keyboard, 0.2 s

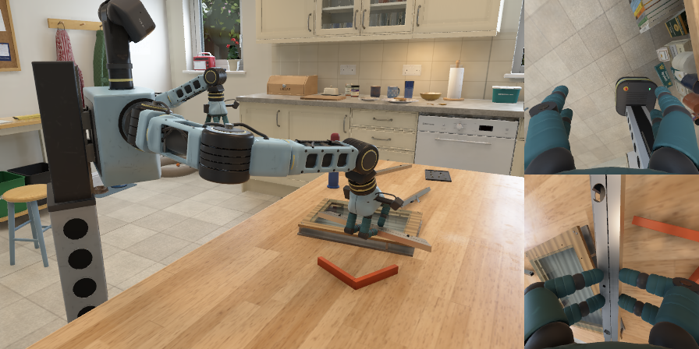R 260 408 893, 27 92 28, -65 39 -65, 15, tips 19 -16 107, 19 15 108, -19 15 107, -19 -16 107. L -172 286 1504, 0 100 0, 46 0 -89, 112, tips 19 66 131, 19 -66 131, -19 -66 131, -19 66 131. Base. Camera 485, 0 28 96, 100 1 0

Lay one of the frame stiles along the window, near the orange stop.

R> d3 f3 w25 i1 q6 x15
